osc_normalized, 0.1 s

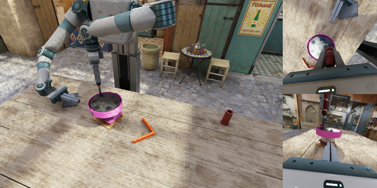R 540 -36 85, -1 99 -10, 100 1 -1, 3. L 486 103 244, -1 0 -100, -82 -58 1, 30. Base. Camera 1125 577 698, -76 -26 -59, -33 94 2

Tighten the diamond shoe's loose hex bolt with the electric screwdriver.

[0.000, 0.000, 0.000, 0.000, 0.000, 0.000, 0.91, 0.000, 0.000, 0.000, 0.000, 0.000, 0.000, 0.69, 0.000, 0.000, 0.000]
